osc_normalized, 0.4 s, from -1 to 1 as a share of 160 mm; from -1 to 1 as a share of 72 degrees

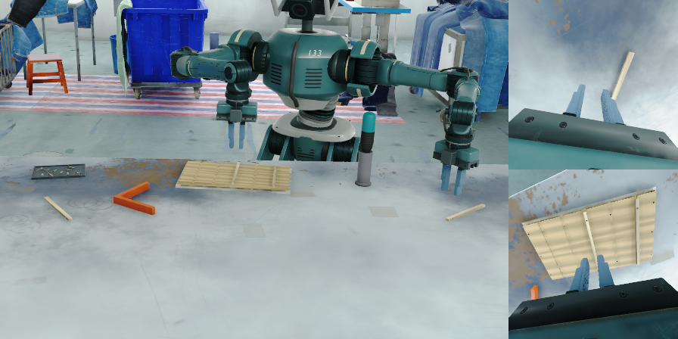R 515 -33 110, 0 0 -100, -32 95 0, 16. L 428 562 53, 0 0 -100, 48 88 0, 30. Base. Camera 2154 696 705, -87 -36 -35, -39 92 3

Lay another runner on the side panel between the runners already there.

[0.000, 0.000, 0.000, 0.000, 0.000, 0.000, 0.71, 0.038, 0.010, -0.012, 0.004, -0.006, 0.000, 0.50, 0.000, 0.000, 0.000]
